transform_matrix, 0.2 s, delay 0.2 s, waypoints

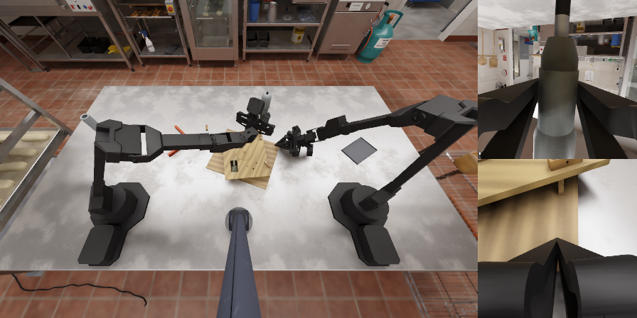R 350 -186 779, 19 72 -67, 97 -25 0, 0. L 400 -104 942, 85 -49 -19, 50 87 0, 29. Head 0 60. Camera -93 0 1412, 50 0 -87, 0 -100 0
right matrix: 0.171 0.967 0.187 0.350 0.644 -0.254 0.722 -0.186 0.745 -0.003 -0.667 0.779; gripper: 0.000
left matrix: -0.166 0.495 0.853 0.400 0.097 0.869 -0.486 -0.104 -0.981 0.002 -0.192 0.942; gripper: 0.029
head: 0.001 1.046

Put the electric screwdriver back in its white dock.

right matrix: 0.163 0.970 0.180 0.351 0.653 -0.242 0.718 -0.186 0.740 0.001 -0.673 0.779
left matrix: -0.168 0.502 0.849 0.402 0.100 0.865 -0.491 -0.101 -0.981 0.003 -0.196 0.963; gripper: 0.019
head: -0.003 1.047
